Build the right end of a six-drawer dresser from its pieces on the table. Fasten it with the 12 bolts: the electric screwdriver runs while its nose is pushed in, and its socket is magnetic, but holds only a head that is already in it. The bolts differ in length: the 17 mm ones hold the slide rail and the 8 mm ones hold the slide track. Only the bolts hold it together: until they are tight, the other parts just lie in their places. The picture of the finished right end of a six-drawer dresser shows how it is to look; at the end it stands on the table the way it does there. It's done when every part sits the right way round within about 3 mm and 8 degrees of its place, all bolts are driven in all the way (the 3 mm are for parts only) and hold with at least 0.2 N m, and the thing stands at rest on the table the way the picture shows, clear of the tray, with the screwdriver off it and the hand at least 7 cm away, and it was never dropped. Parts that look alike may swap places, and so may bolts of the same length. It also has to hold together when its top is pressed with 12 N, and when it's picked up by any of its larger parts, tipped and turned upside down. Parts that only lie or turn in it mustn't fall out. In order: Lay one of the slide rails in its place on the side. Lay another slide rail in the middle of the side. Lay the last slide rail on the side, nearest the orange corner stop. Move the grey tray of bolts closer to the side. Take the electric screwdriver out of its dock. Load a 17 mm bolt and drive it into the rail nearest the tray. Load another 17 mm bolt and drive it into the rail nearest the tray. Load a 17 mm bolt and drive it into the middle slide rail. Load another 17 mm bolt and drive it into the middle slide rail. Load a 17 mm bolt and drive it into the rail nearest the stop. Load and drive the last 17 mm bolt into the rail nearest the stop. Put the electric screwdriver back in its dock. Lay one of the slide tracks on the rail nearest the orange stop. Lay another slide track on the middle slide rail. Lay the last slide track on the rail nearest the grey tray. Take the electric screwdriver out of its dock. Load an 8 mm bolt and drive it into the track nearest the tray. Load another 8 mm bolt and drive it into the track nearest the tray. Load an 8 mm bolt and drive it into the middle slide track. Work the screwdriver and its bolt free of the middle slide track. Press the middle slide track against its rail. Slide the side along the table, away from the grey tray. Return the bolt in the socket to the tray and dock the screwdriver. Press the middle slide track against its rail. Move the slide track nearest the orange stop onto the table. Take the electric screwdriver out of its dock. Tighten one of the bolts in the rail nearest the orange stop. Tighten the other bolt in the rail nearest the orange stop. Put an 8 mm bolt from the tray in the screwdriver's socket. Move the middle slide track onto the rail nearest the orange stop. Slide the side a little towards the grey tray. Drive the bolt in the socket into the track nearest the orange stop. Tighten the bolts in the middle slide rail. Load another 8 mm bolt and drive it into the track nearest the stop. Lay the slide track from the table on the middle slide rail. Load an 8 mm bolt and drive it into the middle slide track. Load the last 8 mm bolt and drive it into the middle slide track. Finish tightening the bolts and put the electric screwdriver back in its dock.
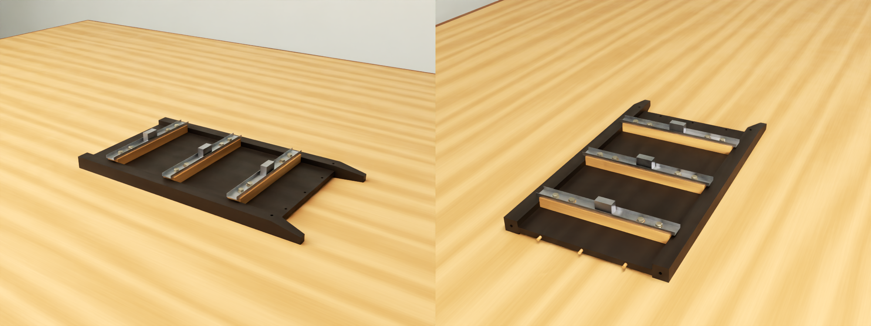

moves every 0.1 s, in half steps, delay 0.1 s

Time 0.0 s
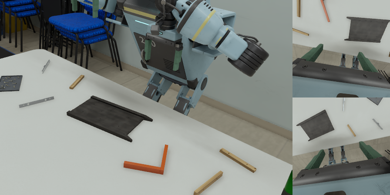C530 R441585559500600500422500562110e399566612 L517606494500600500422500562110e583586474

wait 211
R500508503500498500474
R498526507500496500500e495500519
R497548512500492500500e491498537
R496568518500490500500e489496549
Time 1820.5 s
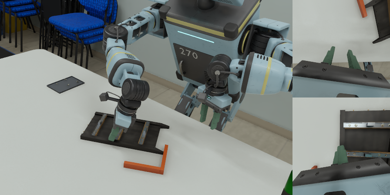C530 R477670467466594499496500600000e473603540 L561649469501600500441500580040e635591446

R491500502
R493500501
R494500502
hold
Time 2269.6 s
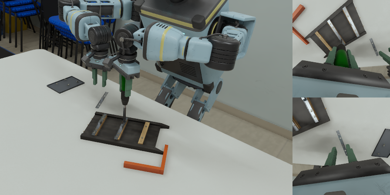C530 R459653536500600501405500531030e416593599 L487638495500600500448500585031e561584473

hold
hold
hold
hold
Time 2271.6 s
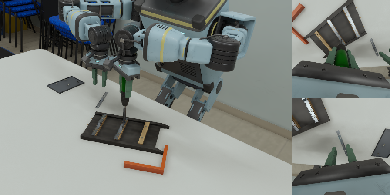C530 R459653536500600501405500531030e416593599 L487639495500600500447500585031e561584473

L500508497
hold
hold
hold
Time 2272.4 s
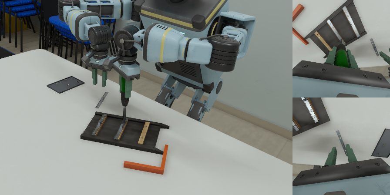C530 R459653536500600501405500531030e416593599 L487639494500600500448500585031e561584473

L500502500
L500498500
L500496500
L500498500
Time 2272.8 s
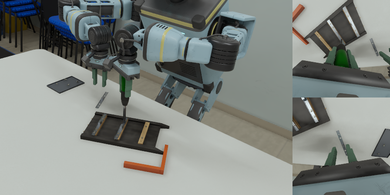C530 R459653536500600501405500531030e416593599 L487639495500600500448500585031e561584473

hold
hold
hold
hold
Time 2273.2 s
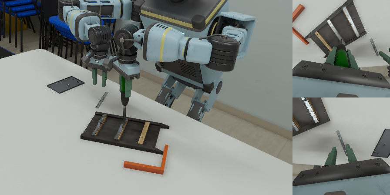C530 R459653535500600501405500531030e416593599 L487639495500600500448500585031e561584473

hold
hold
hold
hold
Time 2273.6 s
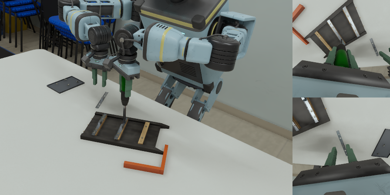C530 R459653535500600501405500531030e416593599 L487639495500600500448500585031e561584473

hold
hold
hold
hold
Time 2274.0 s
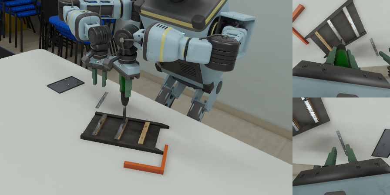C530 R459653535500600501405500531030e416593599 L487639495500600500448500585031e561584473

hold
hold
hold
hold
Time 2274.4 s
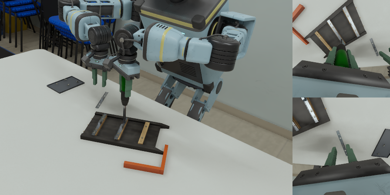C530 R459653535500600501405500531030e416593599 L487639495500600500448500585031e561584473

hold
hold
hold
hold
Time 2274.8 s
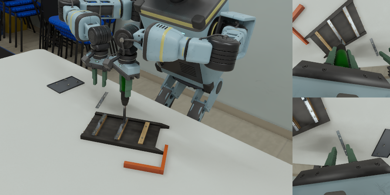C530 R459653535500600501405500531030e416593599 L487639495500600500448500585031e561584473

hold
hold
hold
hold
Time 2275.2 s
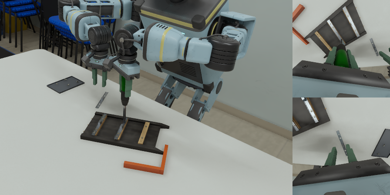C530 R459653535500600501405500531030e416593599 L487639495500600500448500585031e561584473

hold
hold
hold
hold
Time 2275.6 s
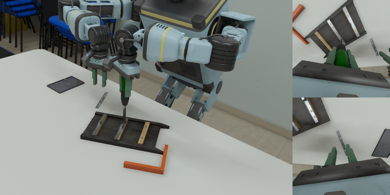C530 R459653535500600501405500531030e416593599 L487639495500600500448500585031e561584473

hold
hold
hold
hold
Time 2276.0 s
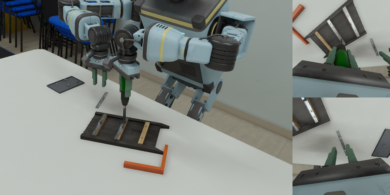C530 R459653535500600501405500531030e416593599 L487639495500600500448500585031e561584473

hold
hold
hold
hold
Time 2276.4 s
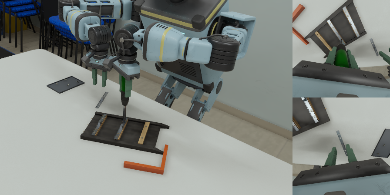C530 R459653535500600501405500531030e416593599 L487639495500600500448500585031e561584473

hold
hold
hold
hold
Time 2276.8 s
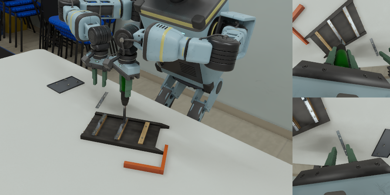C530 R459653535500600501405500531030e416593599 L487639495500600500448500585031e561584473

hold
hold
hold
hold
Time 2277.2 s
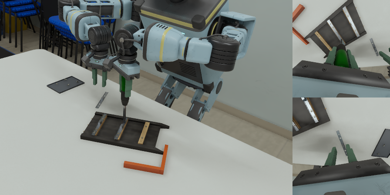C530 R459653535500600501405500531030e416593599 L487639495500600500448500585031e561584473

hold
hold
hold
hold
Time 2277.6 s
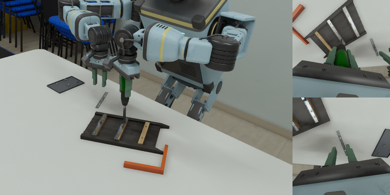C530 R459653535500600501405500531030e416593599 L487639495500600500448500585031e561584473

hold
hold
hold
hold
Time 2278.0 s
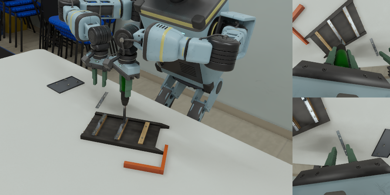C530 R459653535500600501405500531030e416593599 L487639495500600500448500585031e561584473

hold
hold
hold
hold
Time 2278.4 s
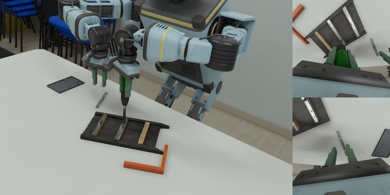C530 R459653535500600501405500531030e416593599 L487639495500600500448500585031e561584473

hold
hold
hold
hold
